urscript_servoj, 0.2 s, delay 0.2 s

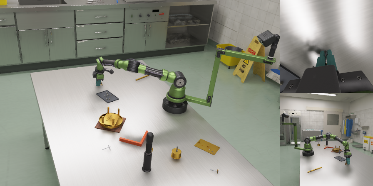R joints 61 73 -61 62 36 68 -80, -27 -608 18, -21 -23 -95, -74 -60 30, 8. Camera 1715 333 1079, -82 -28 -50, -36 93 7
servoj([1.0670, 1.2707, -1.0720, 1.0865, 0.6217, 1.1845, -1.3979])
rq_move(232)

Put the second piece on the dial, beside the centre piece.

rq_move(248)
